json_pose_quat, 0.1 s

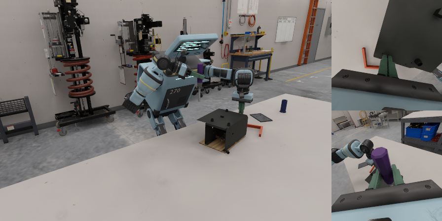R 566 -202 416, 53 76 -38, 82 -57 0, 28. L 613 90 164, -2 5 -100, -94 -34 1, 2. Base. Camera 1352 -924 624, -79 50 -35, 54 84 -4
{"right": {"position": [0.566, -0.202, 0.416], "rotation": [0.259, -0.735, -0.384, -0.495], "gripper": 0.028}, "left": {"position": [0.613, 0.090, 0.164], "rotation": [0.013, -0.818, 0.575, 0.023], "gripper": 0.002}, "base": [0.000, 0.000, 0.000]}

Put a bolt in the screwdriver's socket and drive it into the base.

{"right": {"position": [0.563, -0.186, 0.417], "rotation": [0.260, -0.735, -0.384, -0.495], "gripper": 0.000}, "left": {"position": [0.610, 0.091, 0.173], "rotation": [-0.003, -0.815, 0.579, 0.000], "gripper": 0.003}}
